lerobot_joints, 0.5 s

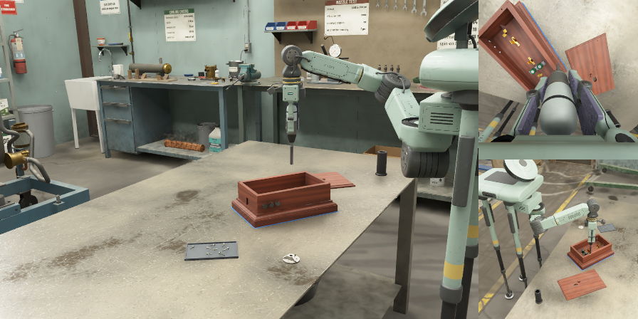R joints 63 114 -71 89 -66 107 12, 706 -113 1030, 1 -1 -100, 37 -93 1, 35. Torso joints 581. Base. Camera -55 1309 1359, 55 -79 -27, -82 -57 -3
{"j1.pos": 62.7, "j2.pos": 113.6, "j3.pos": -71.3, "j4.pos": 88.8, "j5.pos": -66.0, "j6.pos": 107.4, "j7.pos": 11.8, "grip.pos": 29, "t1.pos": 581.2, "forward.pos": 0.0, "left.pos": 0.0, "turn_left.pos": 0.0}

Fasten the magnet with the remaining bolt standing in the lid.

{"j1.pos": 65.6, "j2.pos": 112.6, "j3.pos": -63.7, "j4.pos": 107.8, "j5.pos": -59.4, "j6.pos": 105.9, "j7.pos": 14.0, "grip.pos": 0, "t1.pos": 581.3, "forward.pos": 0.0, "left.pos": 0.0, "turn_left.pos": 0.0}
